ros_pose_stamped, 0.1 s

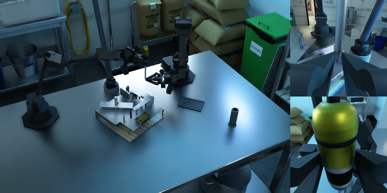R 194 162 327, -12 93 -34, 99 13 0, 34. L 201 165 164, -44 -89 -14, -90 44 -1, 8. Camera 1635 -504 1308, -71 32 -63, 42 91 -1
right_pose: {position: {x: 0.1938, y: 0.1624, z: 0.3271}, orientation: {x: -0.541, y: -0.615, z: -0.379, w: 0.431}}
right_gripper: {position: 0.0341}
left_pose: {position: {x: 0.2006, y: 0.1655, z: 0.1636}, orientation: {x: 0.394, y: -0.643, z: 0.350, w: 0.556}}
left_gripper: {position: 0.0080}

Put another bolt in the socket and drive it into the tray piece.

right_pose: {position: {x: 0.1936, y: 0.1627, z: 0.3269}, orientation: {x: -0.541, y: -0.615, z: -0.379, w: 0.431}}
right_gripper: {position: 0.0293}
left_pose: {position: {x: 0.2006, y: 0.1655, z: 0.1636}, orientation: {x: 0.393, y: -0.644, z: 0.351, w: 0.555}}
left_gripper: {position: 0.0150}
